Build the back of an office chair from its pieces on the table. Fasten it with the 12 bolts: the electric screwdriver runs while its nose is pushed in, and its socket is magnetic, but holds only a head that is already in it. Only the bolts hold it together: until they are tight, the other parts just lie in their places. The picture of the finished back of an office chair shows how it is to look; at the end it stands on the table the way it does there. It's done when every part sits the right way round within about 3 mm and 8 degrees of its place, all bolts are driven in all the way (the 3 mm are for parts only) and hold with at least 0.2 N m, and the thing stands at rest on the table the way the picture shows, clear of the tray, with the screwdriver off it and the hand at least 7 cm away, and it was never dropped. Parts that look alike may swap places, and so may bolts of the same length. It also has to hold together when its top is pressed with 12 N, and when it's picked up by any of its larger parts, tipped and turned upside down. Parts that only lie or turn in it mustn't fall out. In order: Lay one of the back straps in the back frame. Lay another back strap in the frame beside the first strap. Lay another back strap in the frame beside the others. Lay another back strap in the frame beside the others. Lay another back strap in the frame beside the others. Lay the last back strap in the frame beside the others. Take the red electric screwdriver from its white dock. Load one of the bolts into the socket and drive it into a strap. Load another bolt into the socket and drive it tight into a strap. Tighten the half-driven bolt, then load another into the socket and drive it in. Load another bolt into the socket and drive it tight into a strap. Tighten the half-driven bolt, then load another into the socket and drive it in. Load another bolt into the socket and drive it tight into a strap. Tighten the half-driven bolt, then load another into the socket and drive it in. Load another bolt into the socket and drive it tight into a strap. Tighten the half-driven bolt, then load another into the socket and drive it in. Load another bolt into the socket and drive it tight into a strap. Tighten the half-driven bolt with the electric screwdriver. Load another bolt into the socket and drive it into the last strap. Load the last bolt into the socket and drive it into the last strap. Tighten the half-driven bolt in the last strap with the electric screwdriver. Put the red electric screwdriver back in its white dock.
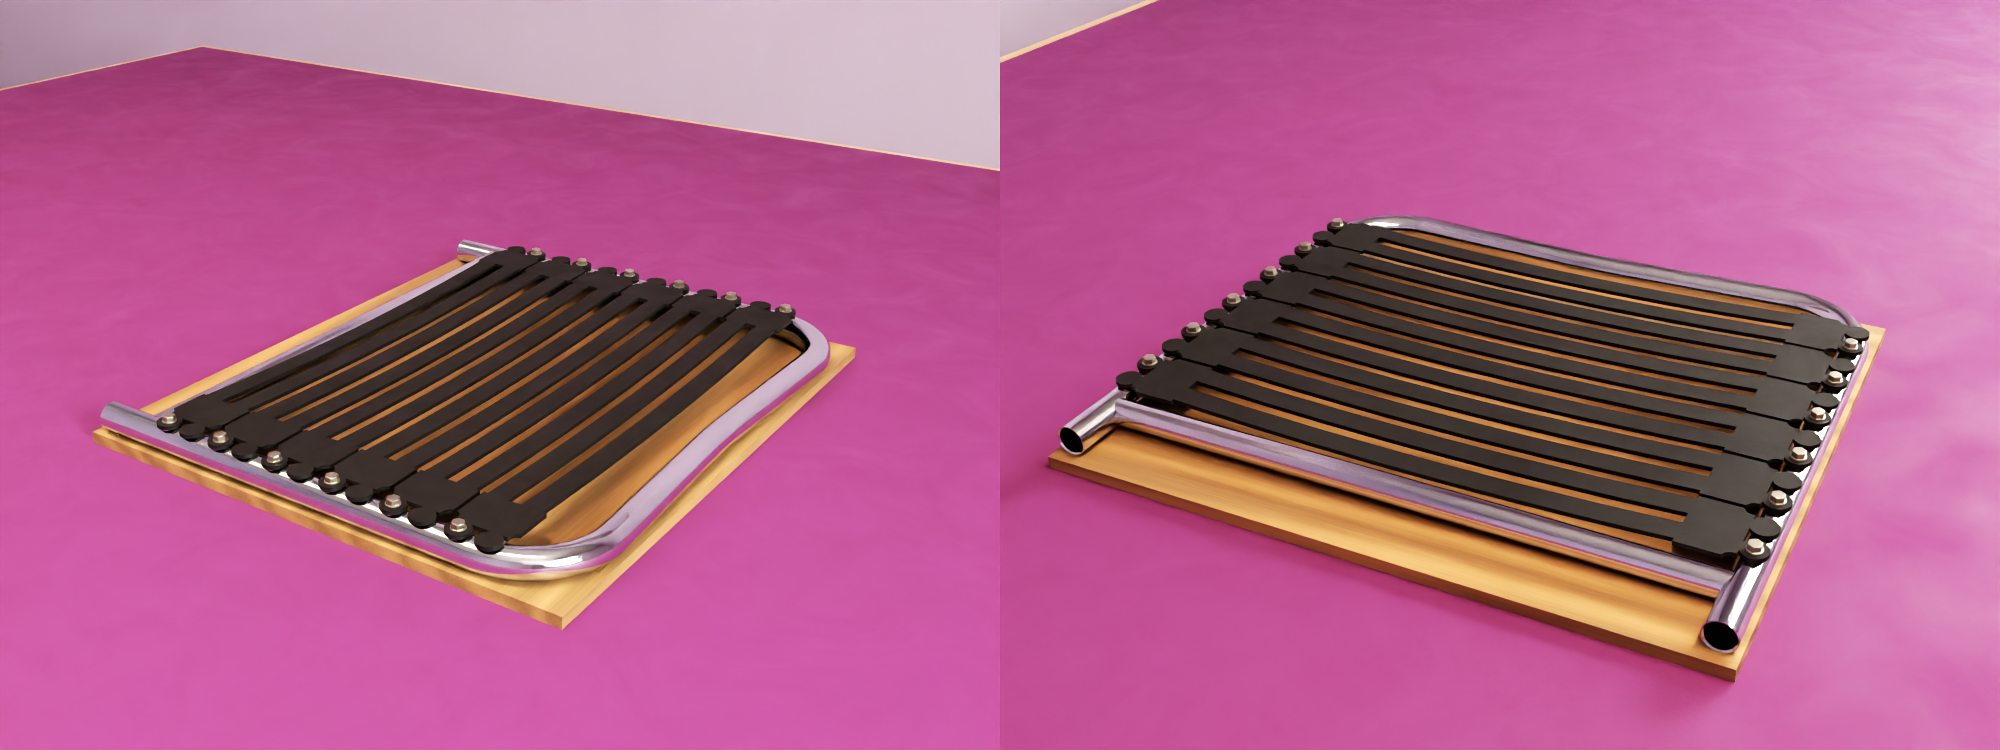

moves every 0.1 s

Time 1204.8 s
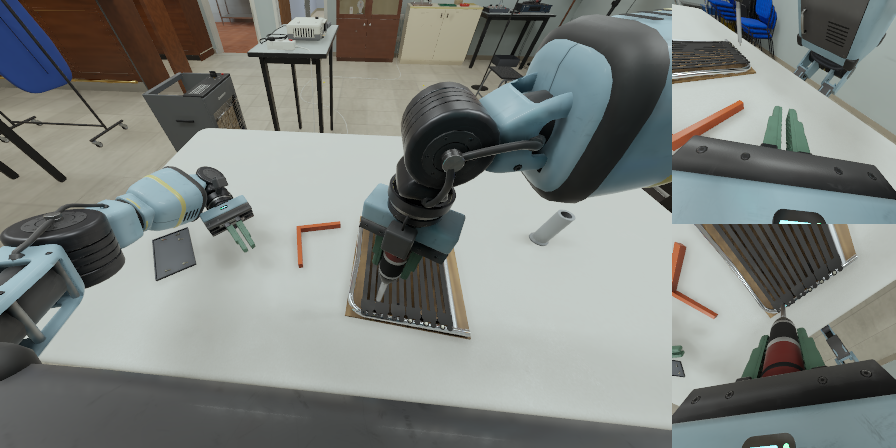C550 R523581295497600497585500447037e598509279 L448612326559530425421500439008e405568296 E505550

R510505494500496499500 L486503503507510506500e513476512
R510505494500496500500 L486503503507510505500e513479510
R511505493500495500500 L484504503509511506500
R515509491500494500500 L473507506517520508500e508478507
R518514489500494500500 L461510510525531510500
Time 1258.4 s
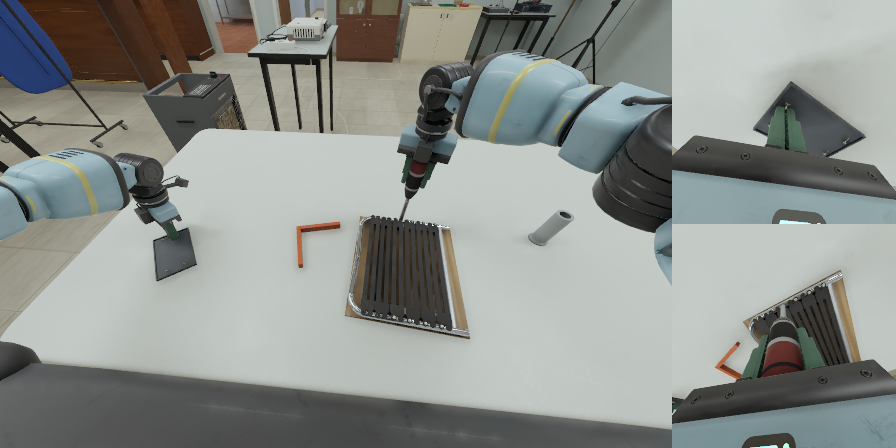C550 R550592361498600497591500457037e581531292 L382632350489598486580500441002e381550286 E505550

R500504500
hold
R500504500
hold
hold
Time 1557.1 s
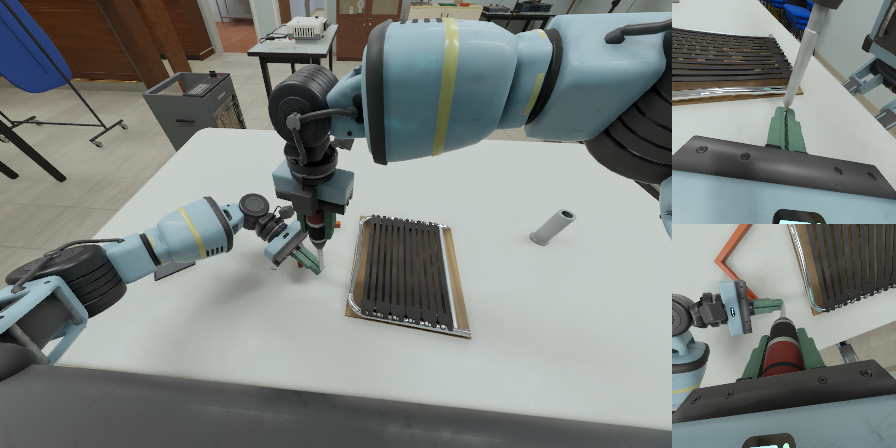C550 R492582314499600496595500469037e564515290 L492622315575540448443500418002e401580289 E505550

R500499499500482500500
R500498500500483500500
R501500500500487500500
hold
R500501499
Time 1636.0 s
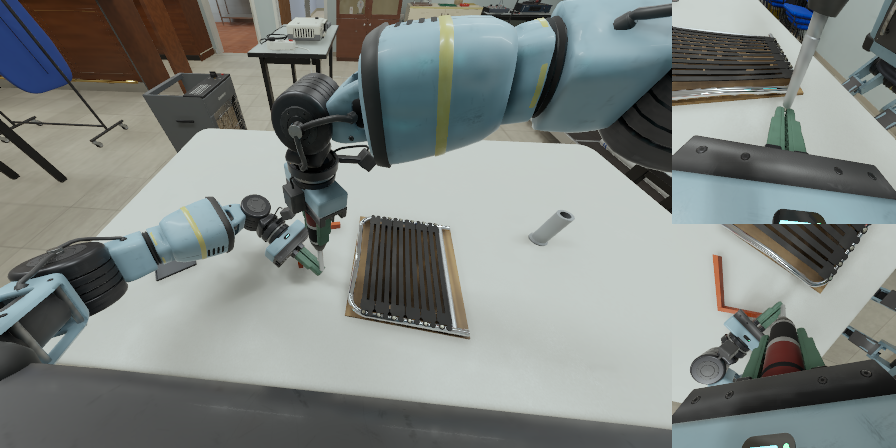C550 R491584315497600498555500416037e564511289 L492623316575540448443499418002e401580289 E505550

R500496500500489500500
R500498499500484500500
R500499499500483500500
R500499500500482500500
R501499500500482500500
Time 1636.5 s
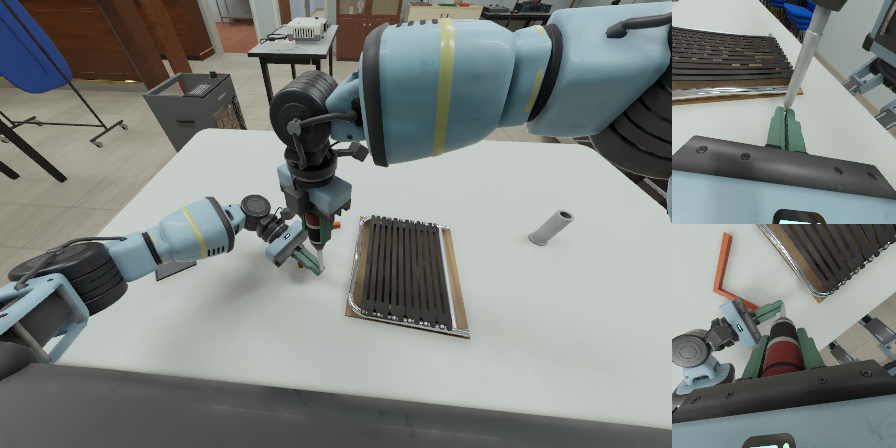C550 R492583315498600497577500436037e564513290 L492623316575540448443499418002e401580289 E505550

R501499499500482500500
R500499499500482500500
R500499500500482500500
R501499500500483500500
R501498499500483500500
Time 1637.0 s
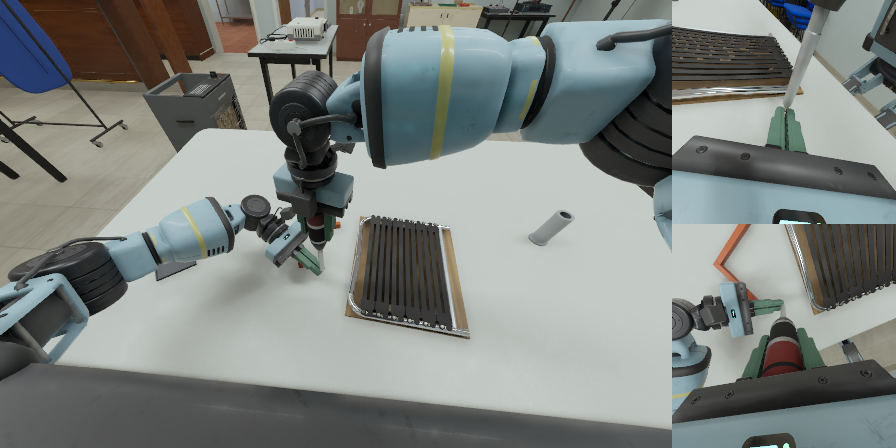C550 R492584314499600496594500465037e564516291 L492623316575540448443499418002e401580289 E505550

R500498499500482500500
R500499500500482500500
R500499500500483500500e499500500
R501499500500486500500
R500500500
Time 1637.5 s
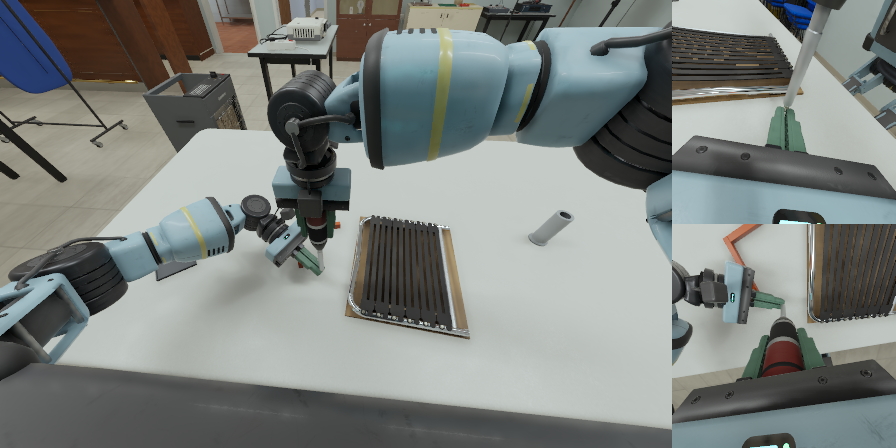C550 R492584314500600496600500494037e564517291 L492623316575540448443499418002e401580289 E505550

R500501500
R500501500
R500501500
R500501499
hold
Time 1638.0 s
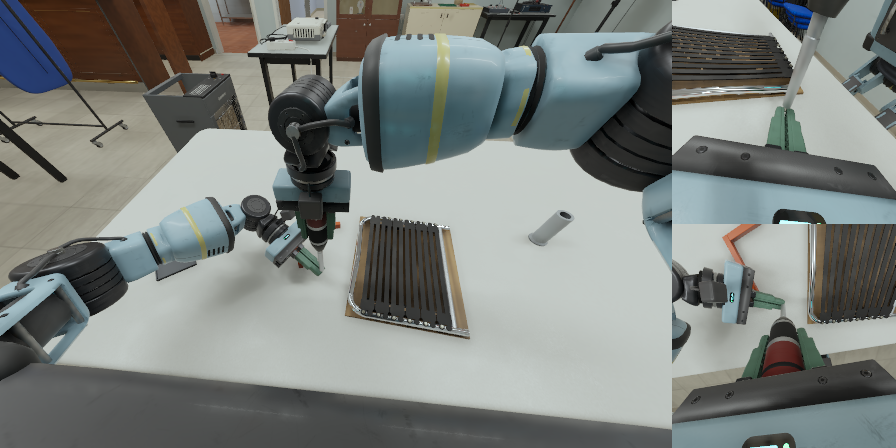C550 R492585314500600496600500494037e564517291 L492623316575540448443499418002e401580289 E505550

R500500500
R500500500500504500500
R500500500500511500500
R500500500500516500500
R500500500500517500500
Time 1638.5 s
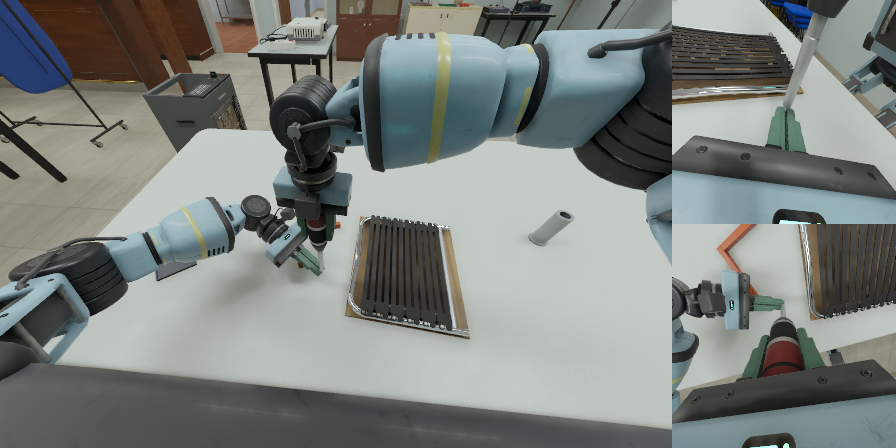C550 R492585315499600496597500477037e564517291 L492624316575540448443499418002e401580289 E505550

R499500500500517500500
R499500500500517500500
R499499500500518500500
R499499500500518500500
R500499500500517500500
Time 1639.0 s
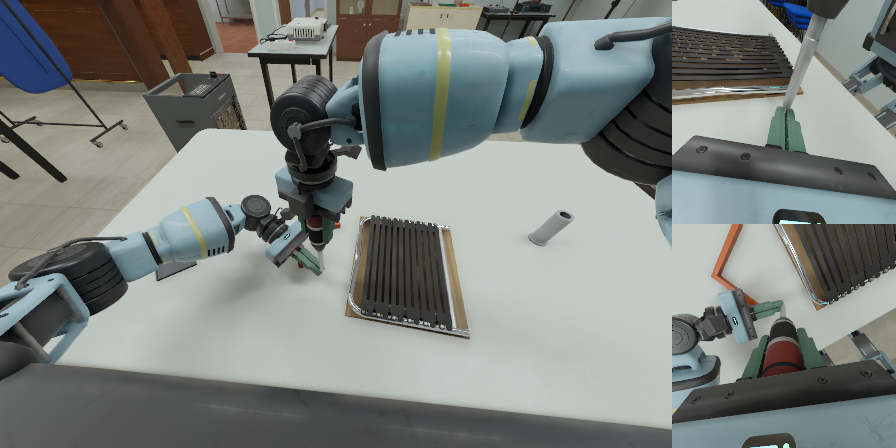C550 R492585315498600497585500447037e564515290 L492623316575540448443499418001e401580289 E505550

R500499500500517500500
R500499500500518500500
R499500500500517500500
R499500500500517500500
R499499500500517500500
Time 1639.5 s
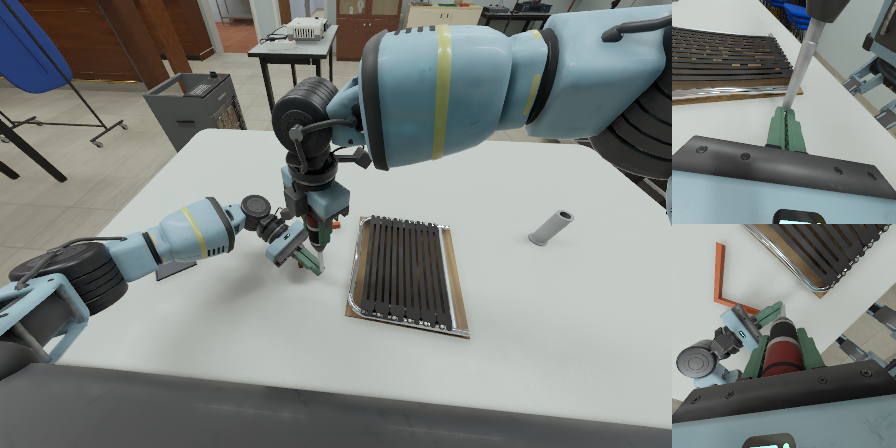C550 R492585315497600498563500422037e564513290 L492623316575540448443499418002e401580289 E505550

R500498500500518500500e498493497
R500498501500518500500
R500498501500517500500
R500498501500517500500
R500499500500513500500
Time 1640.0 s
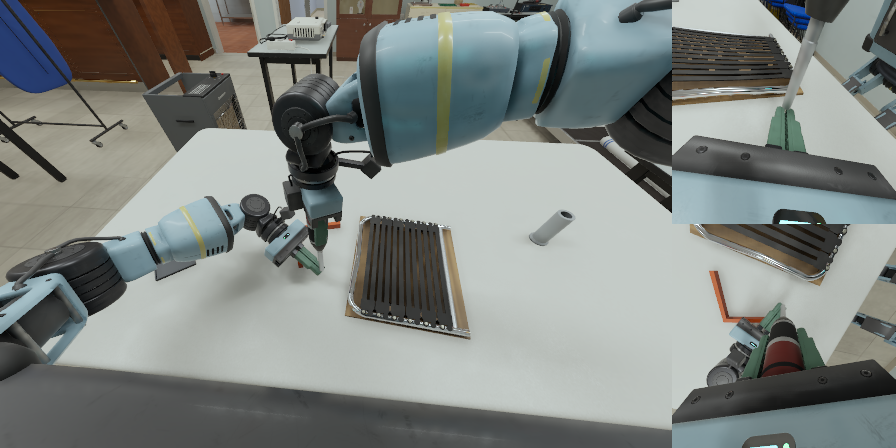C550 R491584315496600498535500406037e563510288 L492623315575540448443499418002e401579289 E505550

R500499500500506500500
hold
hold
hold
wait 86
L500501500500500500514
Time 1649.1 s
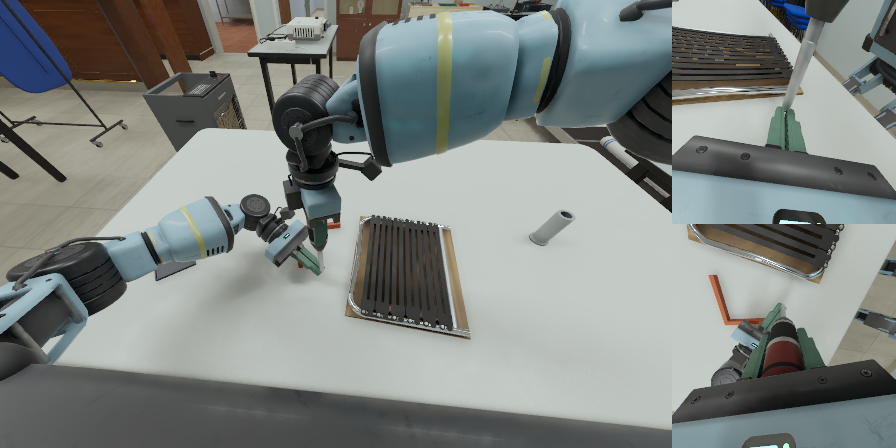C550 R491584315496600498532500405037e563510288 L492623315575540448443499418002e401579289 E505550

L500501500500500500509
hold
hold
hold
hold
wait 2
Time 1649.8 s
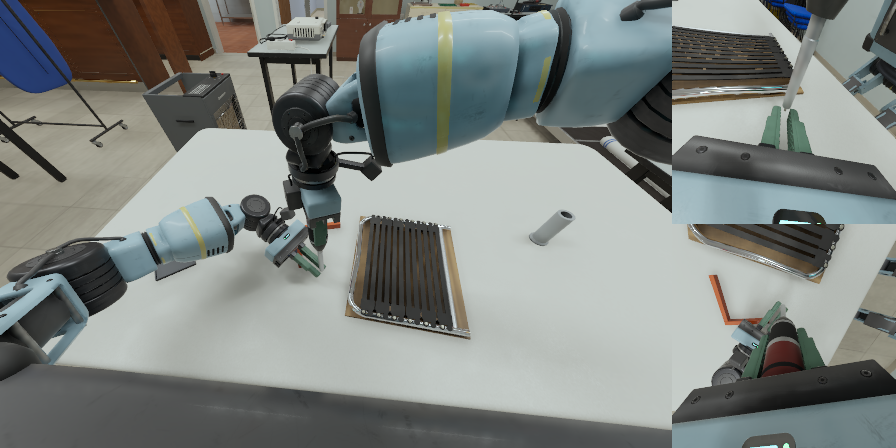C550 R491584315496600498532500405037e563510288 L492623315575540448443499418011e401580289 E505550

hold
hold
hold
hold
hold
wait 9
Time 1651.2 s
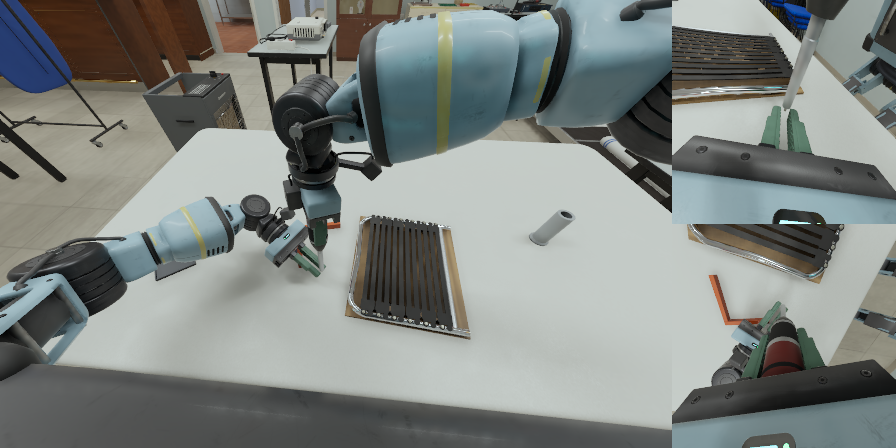C550 R491584315496600498532500405037e563510288 L492623315575540448443499418011e401580289 E505550

hold
hold
hold
hold
hold
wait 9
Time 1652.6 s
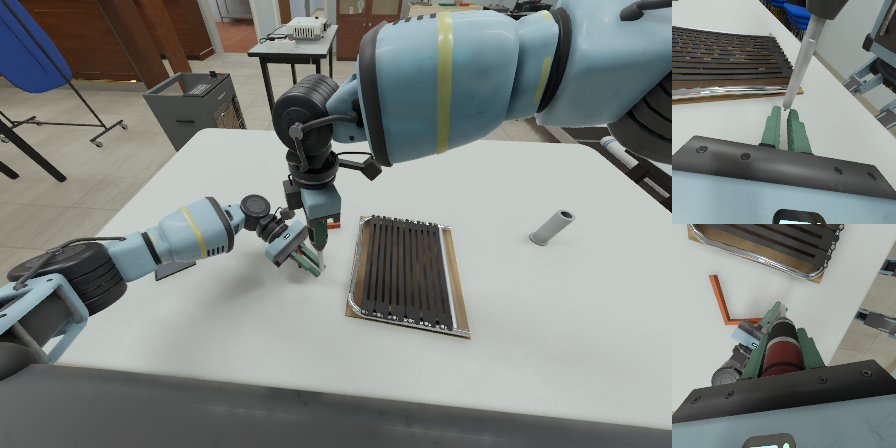C550 R491584315496600498532500405037e563510288 L492623315575540448443499418011e401580289 E505550

hold
hold
hold
hold
hold
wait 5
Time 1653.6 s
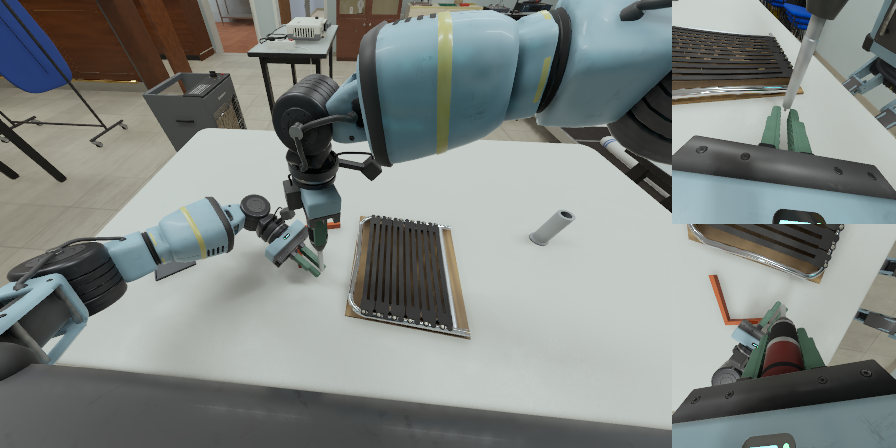C550 R491584315496600498532500405037e563510288 L492623315575540448443499418011e401580289 E505550

hold
hold
hold
hold
hold
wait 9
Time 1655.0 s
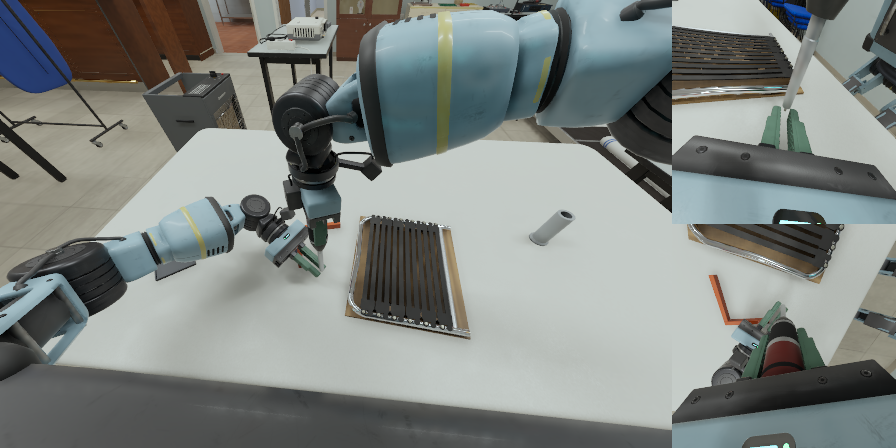C550 R491584315496600498532500405037e563510288 L492623315575540448443499418011e401580289 E505550

L500500499500500500503
hold
R500496500 L500500500500500500495
R500490500
R503487503 L496499503501500500500
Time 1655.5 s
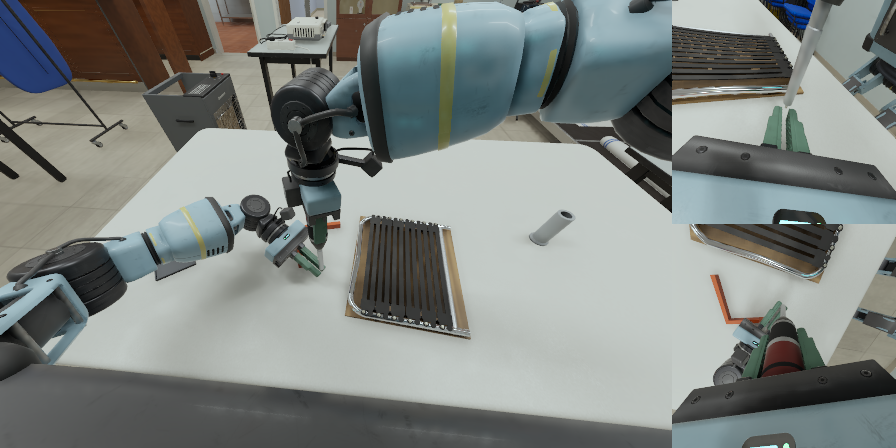C550 R491582315496600499532500405037e563509288 L492623315575540448443499418008e401580289 E505550

R508490509 L487499508501501501500
R516496519500497500500 L475498513503503504504
R523501528500491500500 L465493513505505507500
R528503533500487500500 L460484508508508510504e483473503
R528504533500485500500 L460475499510510513500
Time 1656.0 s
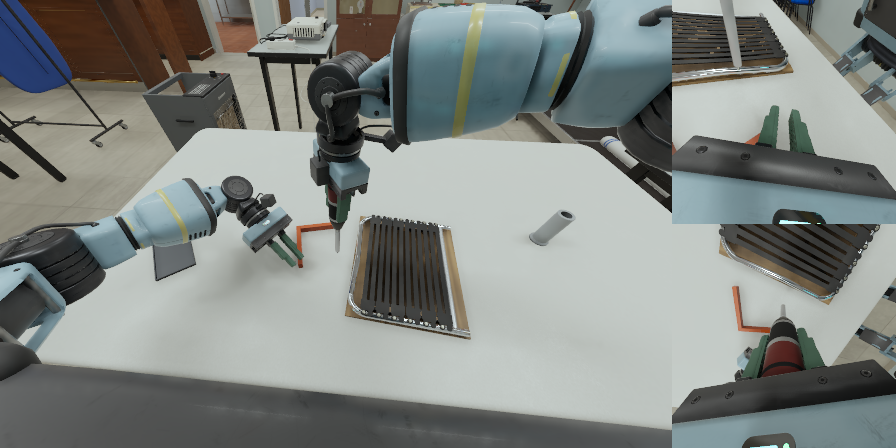C550 R502582328496600498546500411037e569512289 L476618320565554446436500423016e397572290 E505550

R527503531501483500500 L463469492512511514505
R525503529501483500500 L464466488514512514500
R524502528500483500500 L464465488515513515506
R524502528500483500500 L465465489517514515500
R524503528501483500500 L466464489518514514505
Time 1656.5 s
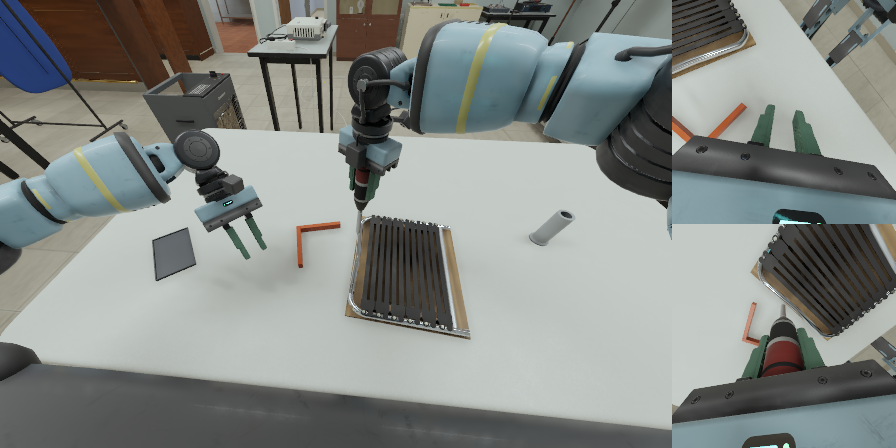C550 R516584344497600497571500430037e572520291 L456599315535582454420501440031e383555287 E505550

R525503529501483500500 L465464489518514513500e480468487
R526503530500483500500 L465464490518514512505
R527503532500483500500 L465464490518514511500
R526503532501485500500 L466462490518513509504
R521506527501489500500 L466463490517512508500
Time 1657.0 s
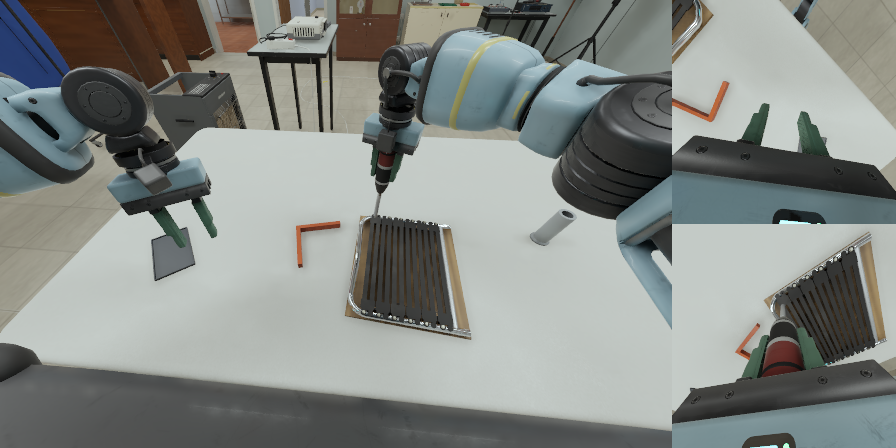C550 R530586360497600496589501454037e568528293 L438579309509598480408501462041e372540277 E505550

R514508519501493500500 L468463491516510506503
R506509509 L471466491513509505500
R502508503500499499500 L476471493510507504500
L483480495506504502500
L490488497503502501500
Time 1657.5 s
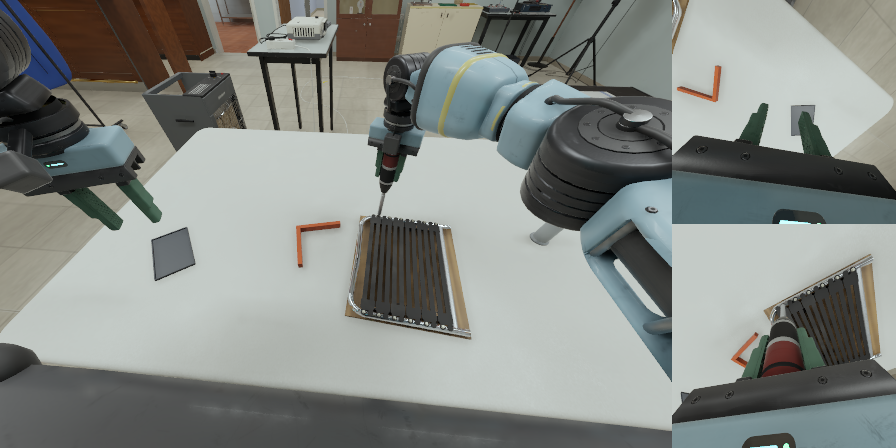C550 R533589364498600496591500458037e563533294 L425564306501600500404501474044e364535265 E505550

L496495498
hold
hold
L500500500
hold
hold
hold
hold
L500500500
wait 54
R500498499
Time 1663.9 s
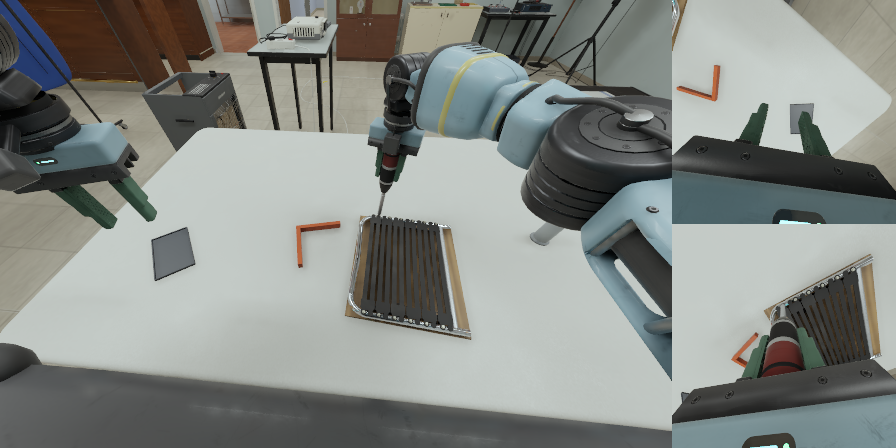C550 R533589364498600496591500457037e563533294 L424563306501600500403500474044e364534265 E505550

hold
hold
hold
R500500500
hold
R499501500
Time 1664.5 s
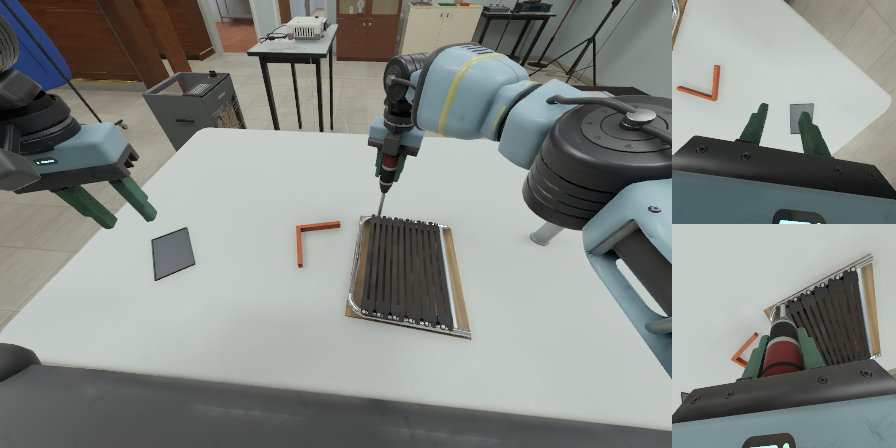C550 R533590364498600496591500457037e563532294 L424563306501600500403500474044e364534265 E505550

R499501500
hold
hold
hold
hold
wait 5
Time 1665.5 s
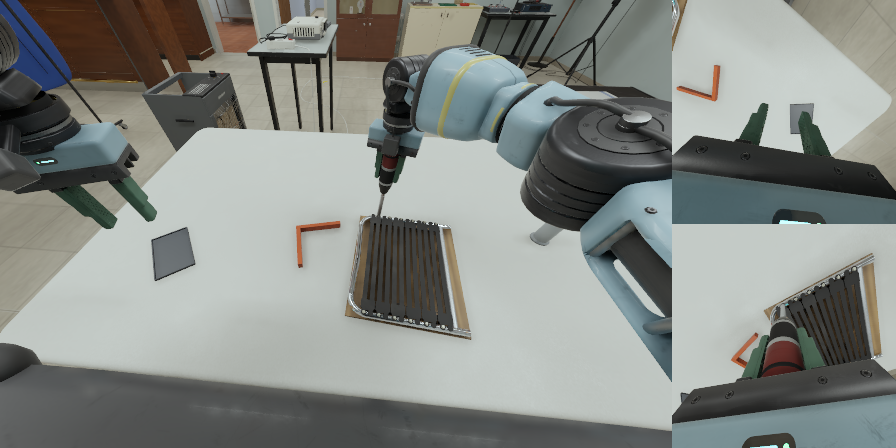C550 R533590364498600496591500457037e563533294 L424563306501600500403500474044e364534265 E505550

hold
hold
hold
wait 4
R500499499
R500500499
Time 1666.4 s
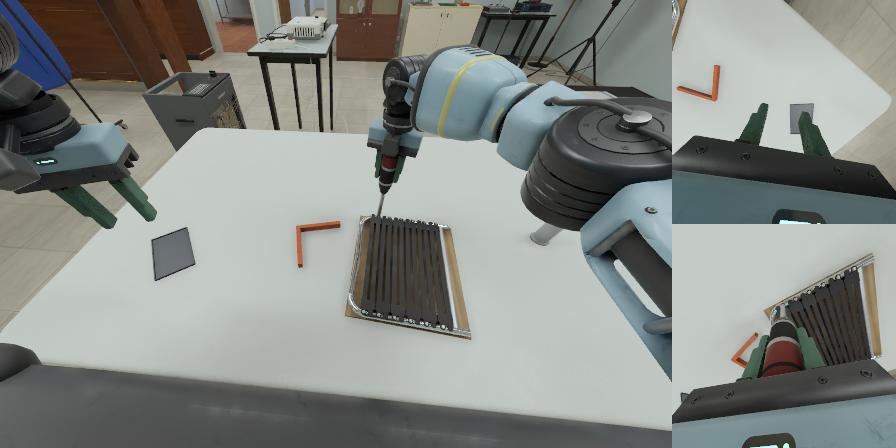C550 R533590364498600496591500458037e563533294 L424563306501600500403500474044e364534265 E505550

hold
R500501500
R500502500
R500502500
R500504500
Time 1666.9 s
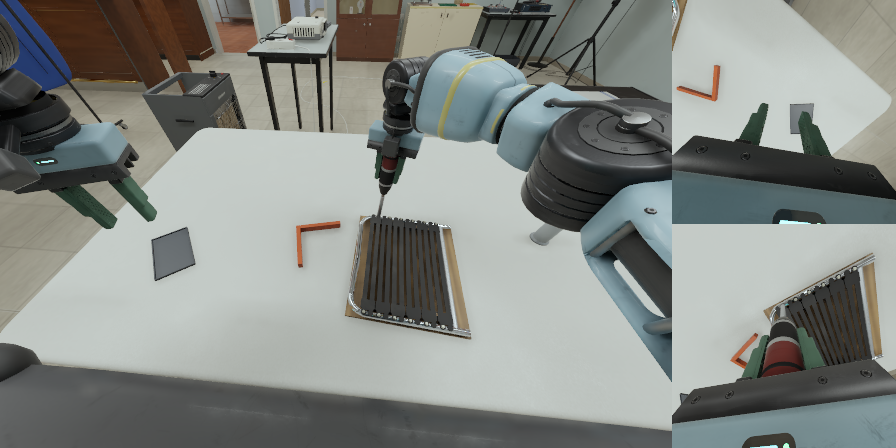C550 R533591364498600496590500457037e563533294 L424563306501600500403500474044e364534265 E505550

hold
R500504500
hold
R500504500
hold
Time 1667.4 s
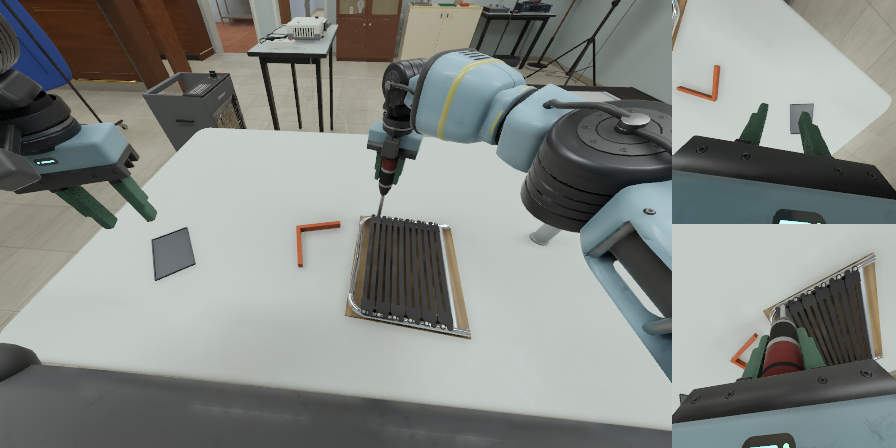C550 R533591364498600497590500457037e564533295 L424563306501600500403500474044e364534265 E505550

hold
hold
hold
hold
hold
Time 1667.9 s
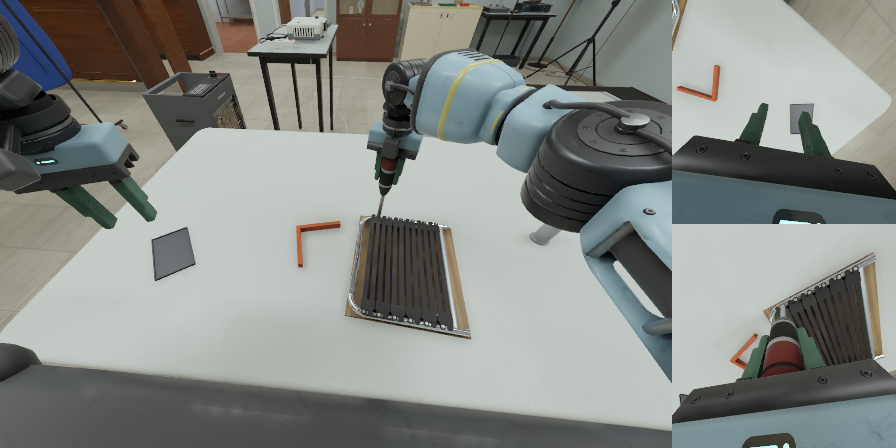C550 R533592364498600497590500457037e564533295 L424563306501600500403500474044e364535265 E505550

hold
hold
R500501500
R500500500
hold
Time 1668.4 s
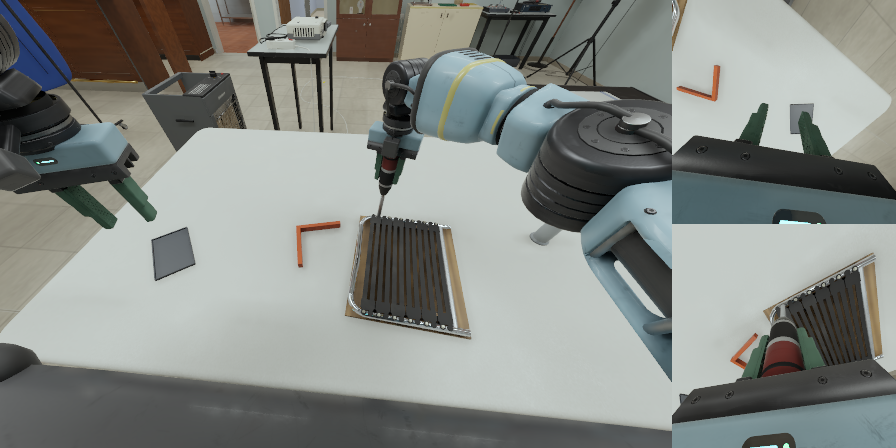C550 R533591364498600497591500457037e564533294 L424563306501600500403500474044e364534265 E505550

hold
hold
hold
hold
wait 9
R500503500
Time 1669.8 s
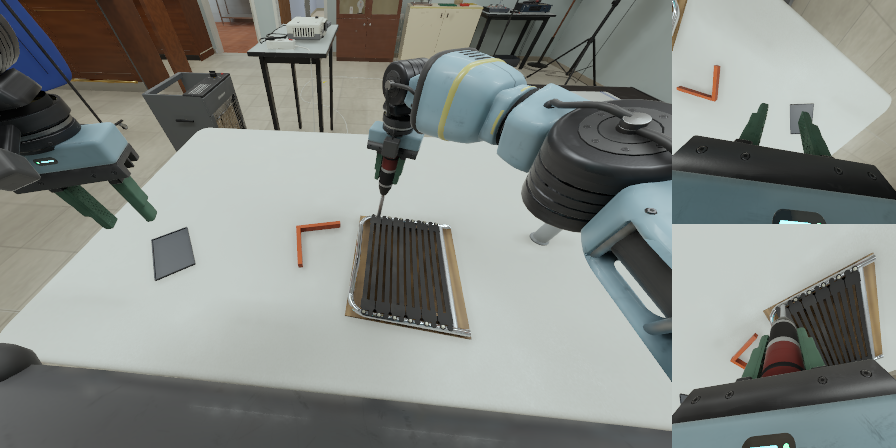C550 R533591364498600497590500457037e564533294 L424563306501600500403500474044e364534265 E505550

R500504500
R500505500
hold
hold
hold
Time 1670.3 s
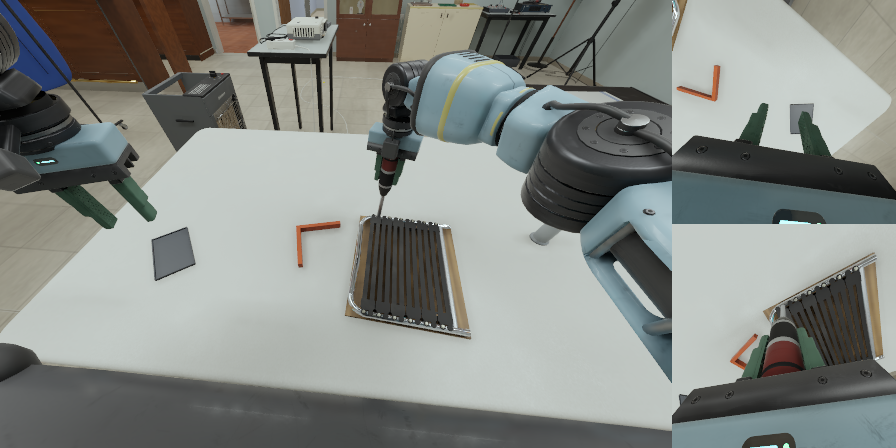C550 R533592364498600497591500457037e564534295 L424563306501600500403500474044e364534265 E505550

hold
hold
R500504500
hold
hold
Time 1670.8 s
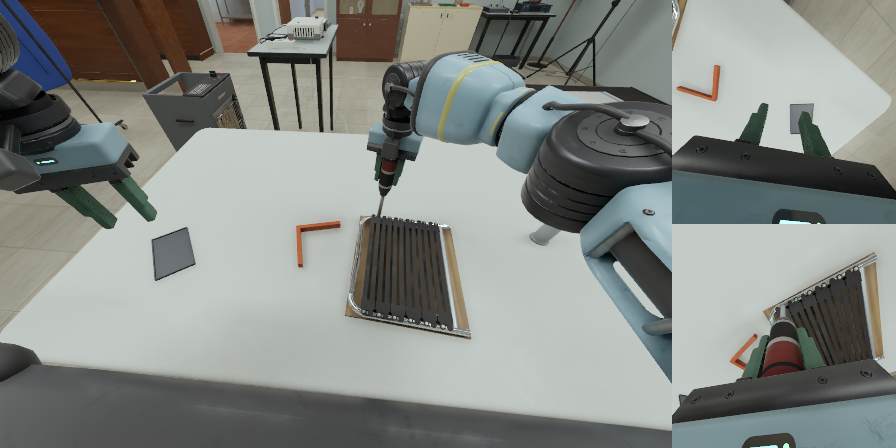C550 R533592364498600497591500457037e564534295 L424563306501600500403500474044e364534265 E505550

hold
hold
hold
hold
hold
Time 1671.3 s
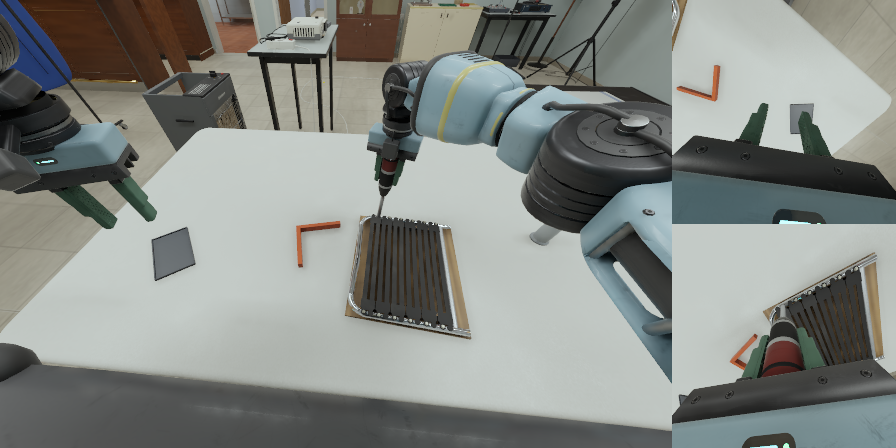C550 R533592364498600497591500457037e564534295 L424563306501600500403500474044e364534265 E505550

hold
R500503500
hold
hold
hold
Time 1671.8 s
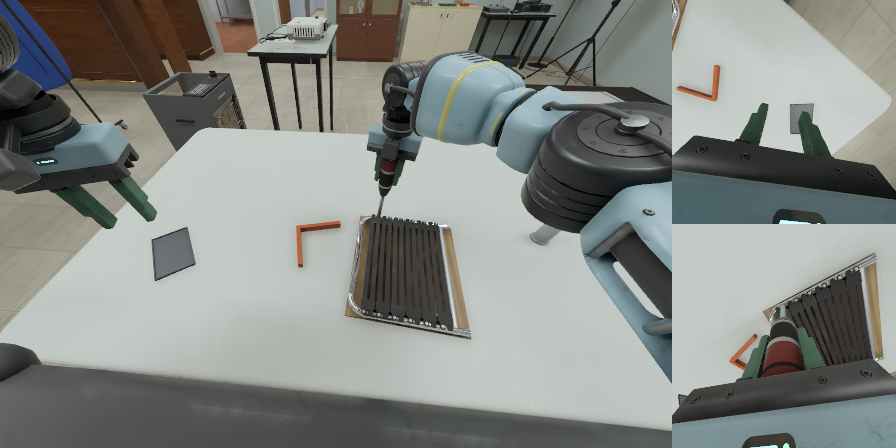C550 R533592364498600497591500458037e564534295 L424563306501600500403500474044e364534265 E505550

hold
hold
hold
hold
hold
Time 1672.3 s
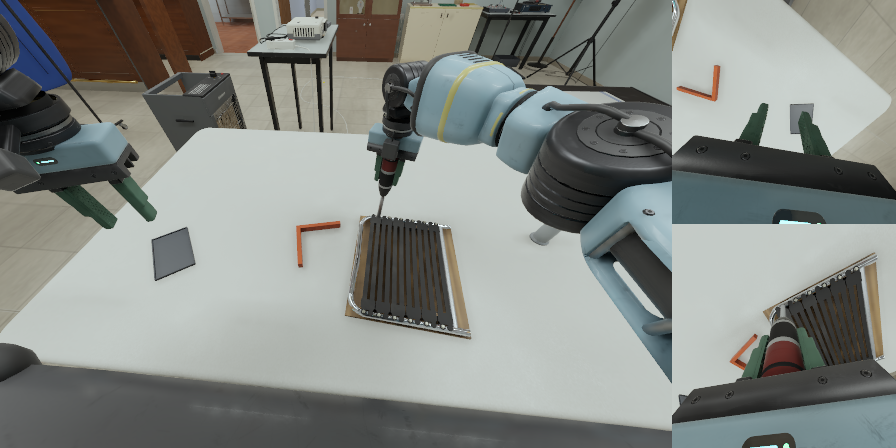C550 R533592364498600497591500458037e564534295 L424563306501600500403500474044e364534265 E505550

hold
hold
hold
R500502500
R500500500
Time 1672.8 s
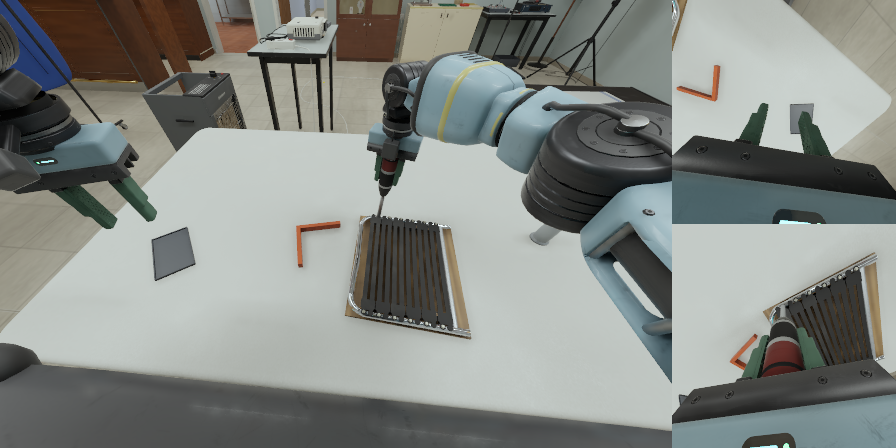C550 R533592364498600497591500458037e564534295 L424563306501600500403500474044e364534265 E505550

R500499500
hold
hold
hold
hold
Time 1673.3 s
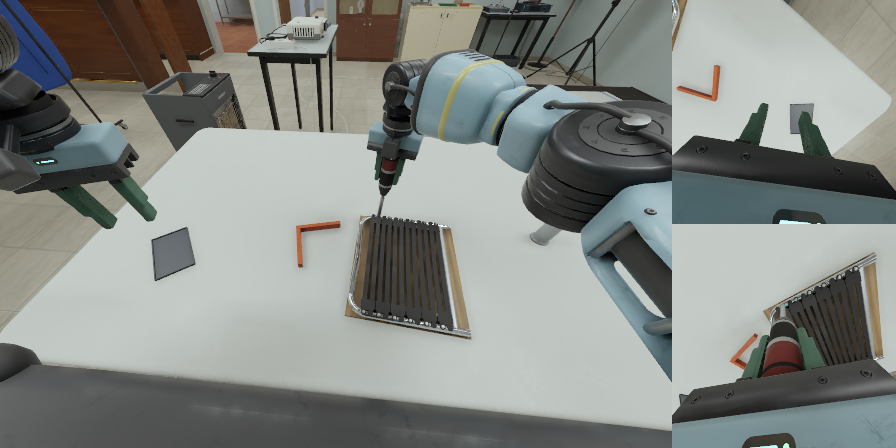C550 R533592364498600497591500458037e564534294 L424563306501600500403500474044e364534265 E505550

hold
hold
hold
hold
hold
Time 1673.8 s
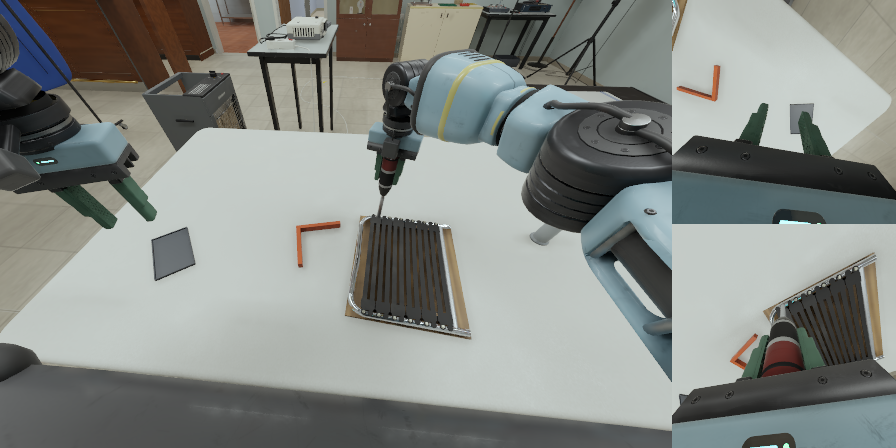C550 R533592364498600497591500458037e564534294 L424563306501600500403500474044e364534265 E505550

hold
hold
hold
R500500500500498500500
R500500500500497500500
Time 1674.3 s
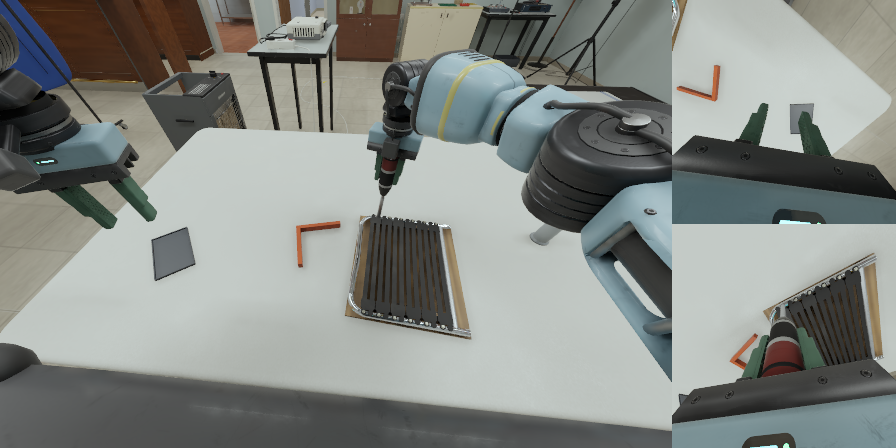C550 R533592364498600497591500458037e564533294 L424563306501600500403500474044e364534265 E505550

R500499500500497500500
R500497500
R500495500
R500494500
R500493500
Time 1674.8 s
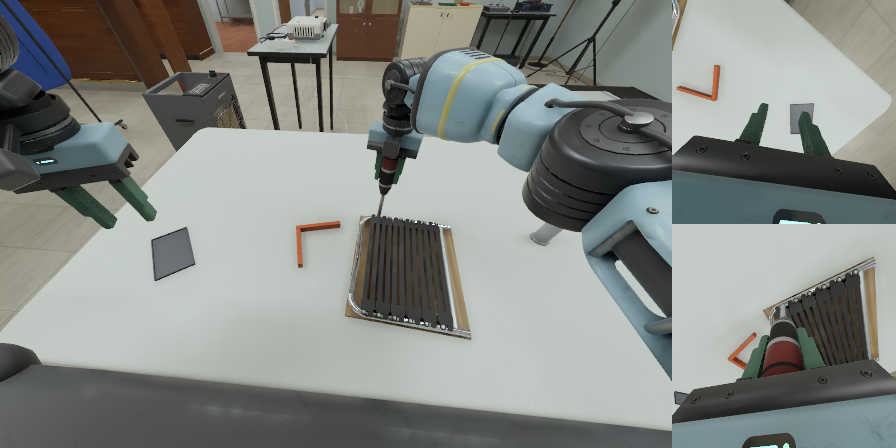C550 R533591364499600497592500461037e564533294 L424563306501600500403500474044e364534265 E505550

hold
R500499500
hold
hold
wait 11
R500498499
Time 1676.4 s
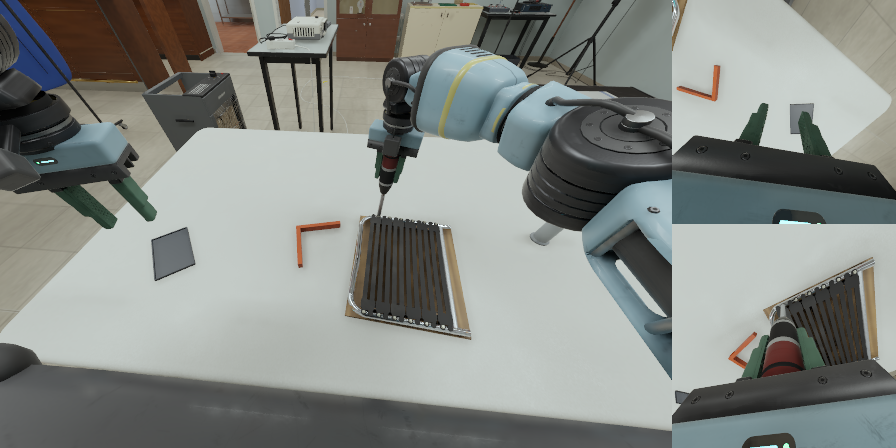C550 R533590364499600497592500461037e564533294 L424563306501600500403500474044e364534265 E505550

R499492495
R498486489e513484497
R495487479 Le500496499
R492493470
R491501460499501500500e533485492
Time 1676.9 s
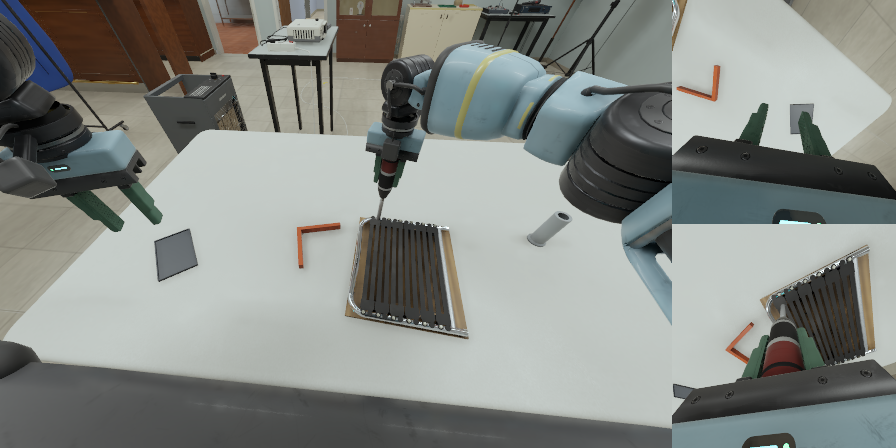C550 R531589356499600497592500461037e574529293 L424566307501600499403500474044e364536265 E505550

R490496456 Le500500500
R489497452e526481489
R489502448 Le501506502
R487493452500501501500e517481489
R488503450 Le500505502
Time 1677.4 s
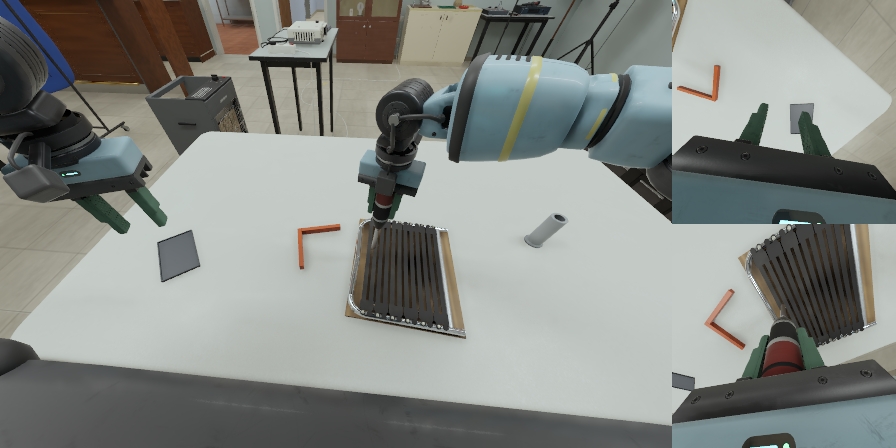C550 R525590331498600497591501460037e587521288 L424568307500600499403500474044e364539266 E505550

R488497451500501500500
R488494452
R489500450499501500500
R488498452
R489499455
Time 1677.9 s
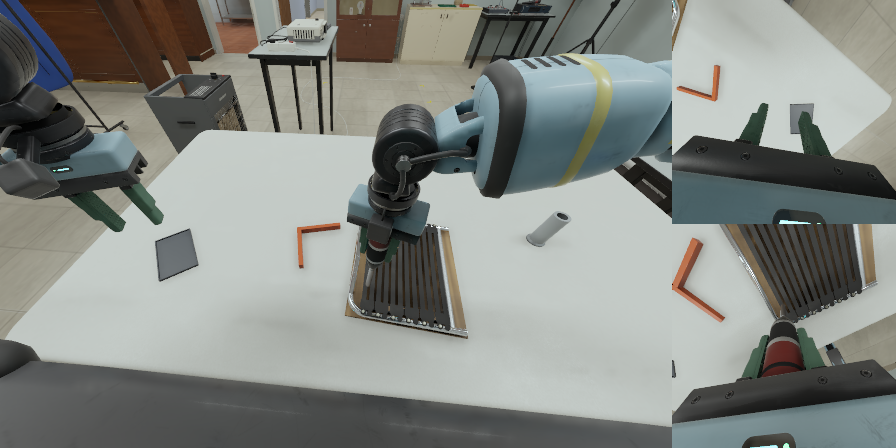C550 R519590305498600497591501458037e591515285 L424567307501600500403500474044e364537266 E505550

R490501462e495491496
R493503473 Le500500500
R496506486e496500501
R498504497 Le499495498
R500507498
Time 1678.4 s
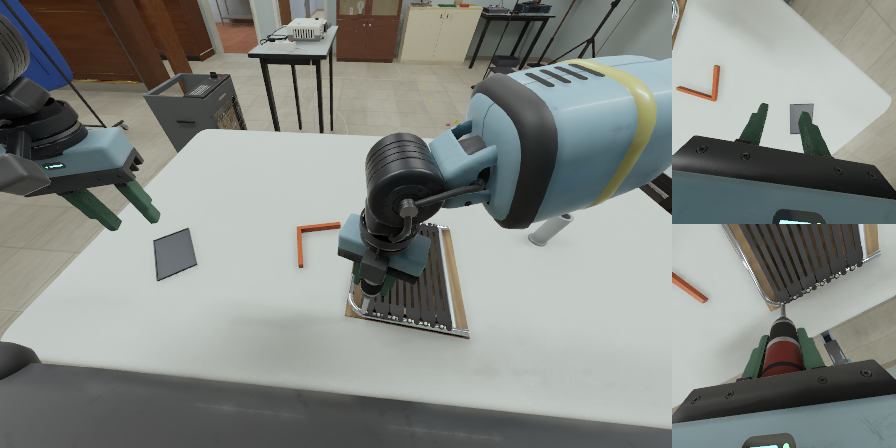C550 R516591292498600496591500458037e589511284 L424565306500600499403500474044e364536265 E505550

hold
hold
hold
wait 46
R500500501
R501502503
